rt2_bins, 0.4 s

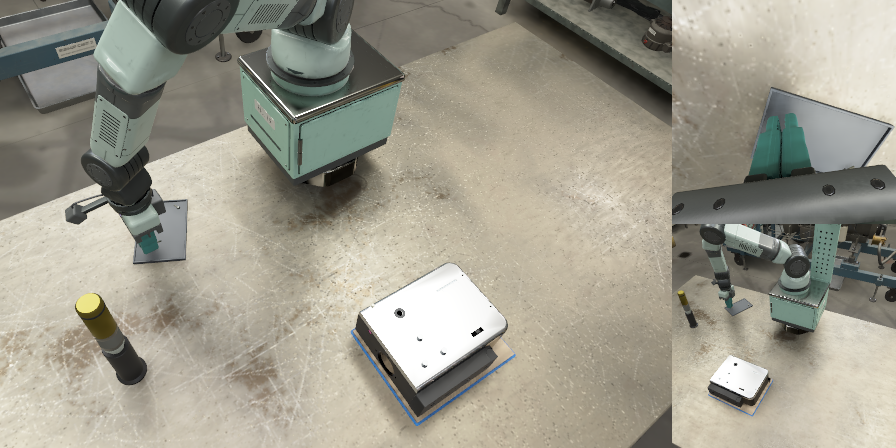R 56 -420 32, 0 0 -100, -100 -3 0, 6. Camera 662 -489 829, -46 40 -80, 57 82 8

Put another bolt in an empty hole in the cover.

0 157 140 149 134 146 213 255
